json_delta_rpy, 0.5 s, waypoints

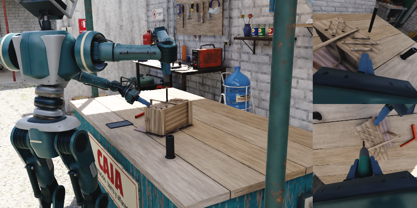R 436 -421 348, 13 -10 -99, 58 82 0, 32. L 421 -312 169, 12 -88 -47, -99 -13 -1, 0. Base. Camera -1197 -972 599, 91 34 -24, 35 -94 -3

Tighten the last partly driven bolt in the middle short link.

{"right": {"position": {"x": -3.5, "y": 2.8, "z": -15.0}, "rotation": {"roll": -0.2, "pitch": 0.3, "yaw": -0.2}, "grip": 0.00}, "left": {"position": {"x": -0.4, "y": 0.0, "z": 0.0}, "rotation": {"roll": 0.9, "pitch": 0.2, "yaw": -0.5}}, "base": {"forward": 0.2, "left": 0.1, "turn_left": 0.0}}
